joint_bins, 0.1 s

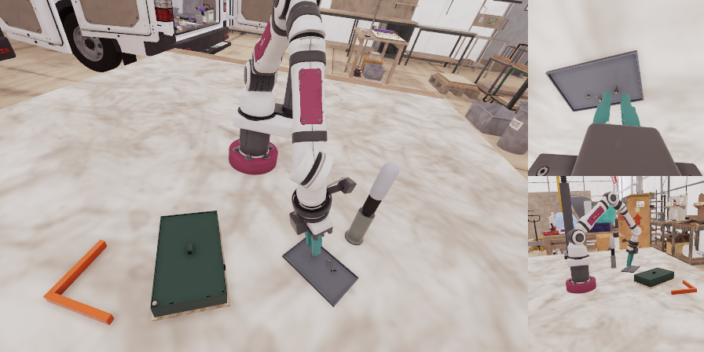R joints -25 43 100 11 50 47, 339 231 808, -17 22 -96, -81 -59 1, 14. Camera 697 155 1258, -78 -12 -62, -23 97 10

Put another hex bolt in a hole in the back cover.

125 130 129 127 123 131 45
